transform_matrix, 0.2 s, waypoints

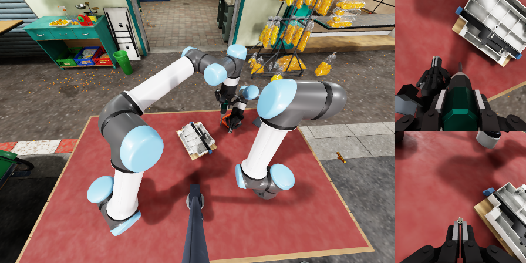R 412 -266 109, -67 37 -64, 22 92 31, 2. L 445 -196 318, -2 0 -100, 50 87 -1, 33. Camera -89 -5 852, 56 -4 -83, -6 -100 0
right matrix: -0.706 0.217 -0.674 0.412 -0.072 0.925 0.373 -0.266 0.704 0.313 -0.637 0.109; gripper: 0.002
left matrix: -0.867 0.498 -0.018 0.445 0.498 0.867 0.000 -0.196 0.015 -0.009 -1.000 0.318; gripper: 0.033

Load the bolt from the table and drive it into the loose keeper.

right matrix: -0.639 0.332 -0.694 0.442 0.050 0.918 0.393 -0.254 0.768 0.216 -0.603 0.107; gripper: 0.000
left matrix: -0.867 0.497 -0.018 0.444 0.498 0.867 0.000 -0.196 0.015 -0.009 -1.000 0.319; gripper: 0.000
